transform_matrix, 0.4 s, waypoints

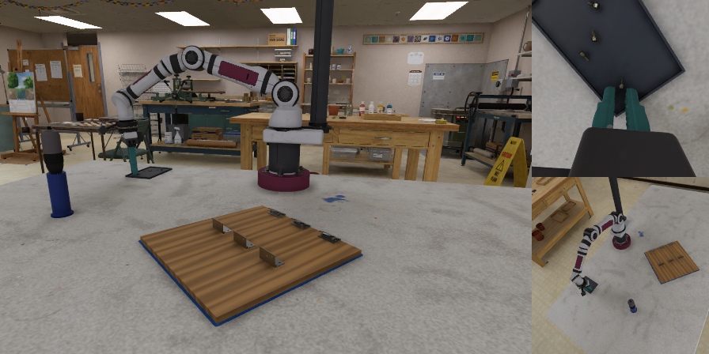R 31 -524 22, -4 4 -100, 71 70 0, 11. Camera 1015 151 295, -95 -20 -26, -21 98 2
matrix: -0.700 0.713 -0.045 0.031 0.711 0.701 0.043 -0.524 0.062 -0.002 -0.998 0.022; gripper: 0.011

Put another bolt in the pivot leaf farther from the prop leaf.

matrix: -0.698 0.713 -0.066 0.032 0.711 0.701 0.057 -0.524 0.087 -0.007 -0.996 0.016
